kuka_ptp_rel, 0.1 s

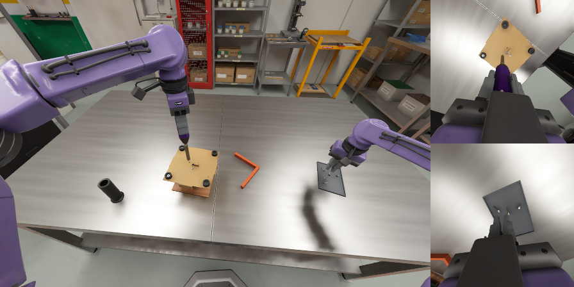R joints 140 74 28 91 -53 -85 71, 498 -503 55, 9 0 -100, -60 -80 -5, 9. L joints 128 22 71 79 -17 -115 15, 518 81 275, 0 0 -100, -97 -25 0, 34. Torso joints 623. Base. Head -3 45. Camera 132 -4 582, 71 -3 -71, -5 -100 0

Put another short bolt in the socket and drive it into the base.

R: PTP_REL {A1 -0.31, A2 -0.13, A3 -0.13, A4 -0.17, A5 -0.34, A6 0.56, A7 -0.45}
R: GRIP(9.6)
L: GRIP(23.6)
